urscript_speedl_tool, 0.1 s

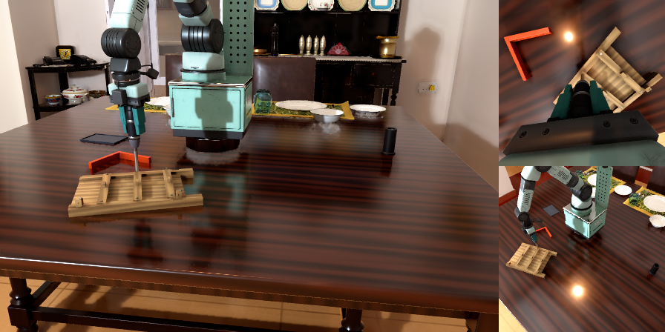R -307 277 1096, 4 99 9, 90 0 -44, 31. Camera 429, 0 33 94, 100 -1 0

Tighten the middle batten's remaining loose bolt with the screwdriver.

speedl(in_tool([-0.004, -0.002, 0.007, 0.00, 0.00, 0.00]), a=5)
rq_move(255)
